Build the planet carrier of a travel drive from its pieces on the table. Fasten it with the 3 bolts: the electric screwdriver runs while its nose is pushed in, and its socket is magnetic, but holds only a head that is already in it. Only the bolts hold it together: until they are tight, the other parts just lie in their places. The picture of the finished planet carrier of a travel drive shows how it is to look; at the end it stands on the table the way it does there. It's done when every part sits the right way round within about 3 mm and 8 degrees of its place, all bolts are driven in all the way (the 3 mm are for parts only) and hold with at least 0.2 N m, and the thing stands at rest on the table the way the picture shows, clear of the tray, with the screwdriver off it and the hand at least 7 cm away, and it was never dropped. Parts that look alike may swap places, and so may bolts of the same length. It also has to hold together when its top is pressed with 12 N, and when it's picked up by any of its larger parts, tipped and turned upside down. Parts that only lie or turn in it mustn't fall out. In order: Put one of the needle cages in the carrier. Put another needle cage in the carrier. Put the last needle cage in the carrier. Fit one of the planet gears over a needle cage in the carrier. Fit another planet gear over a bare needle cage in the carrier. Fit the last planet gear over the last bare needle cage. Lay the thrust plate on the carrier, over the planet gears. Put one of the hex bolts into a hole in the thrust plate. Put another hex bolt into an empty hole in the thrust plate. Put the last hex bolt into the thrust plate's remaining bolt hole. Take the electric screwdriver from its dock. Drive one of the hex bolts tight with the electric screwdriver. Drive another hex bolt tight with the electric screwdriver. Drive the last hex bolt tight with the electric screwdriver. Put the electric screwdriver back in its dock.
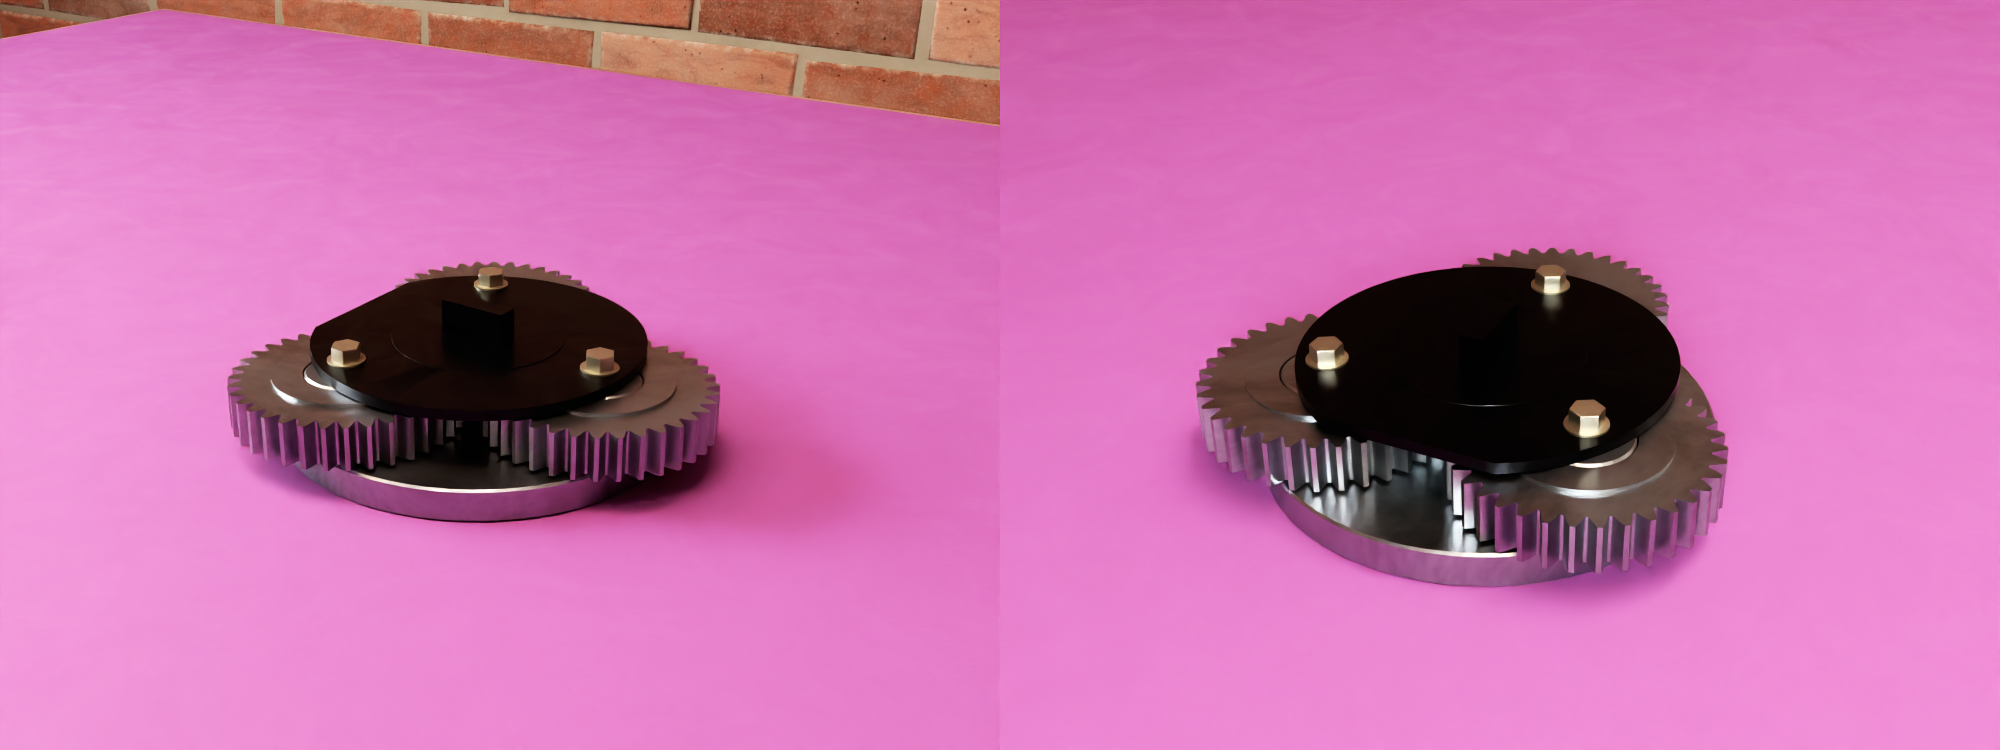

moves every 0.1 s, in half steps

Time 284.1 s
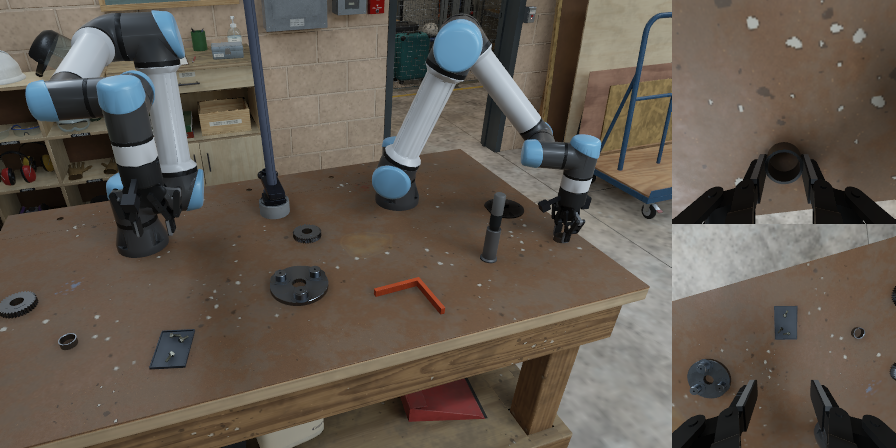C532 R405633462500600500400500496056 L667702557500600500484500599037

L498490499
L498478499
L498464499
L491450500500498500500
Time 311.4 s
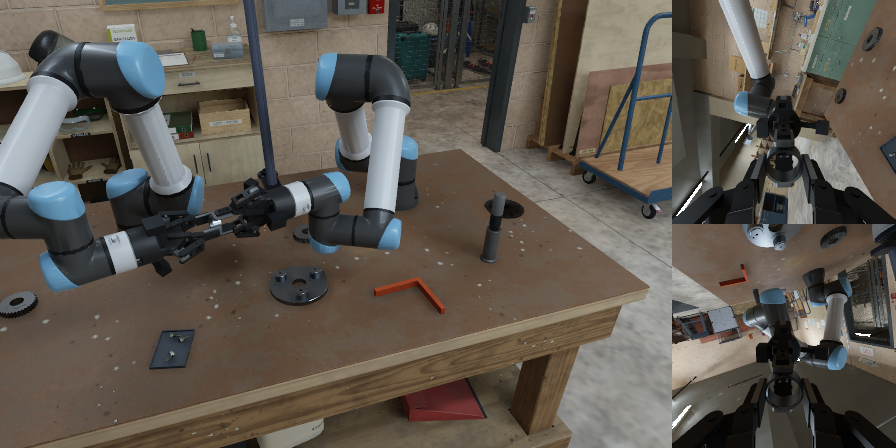C532 R434631464585500553449474582042 L437631466416500446486597521037

hold
hold
hold
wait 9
R495500497 L504500502
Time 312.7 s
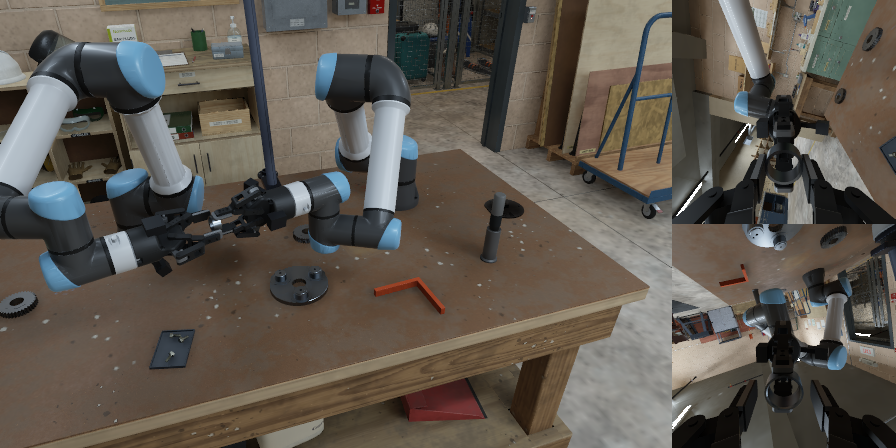C532 R434631464585500553449474582056 L437631466416500446486597521037

R488500492 L509500504
R480500486 L518502513496500494500
R472500485 L526508521494500484500
R469502490493500510500 L528514526491500476500
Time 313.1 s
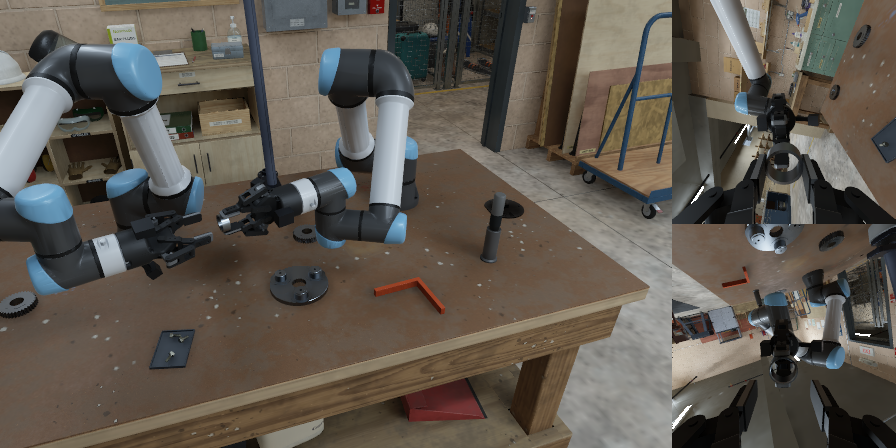C532 R429631461585501553449473582056 L441632469416504446493598518037

R474502499485500524500 L524516529490502469500
R482500505481500531500 L520518529487504465500
R488502508480500533500 L518520528488504464500
R491504509479500532500 L518524528488504464500
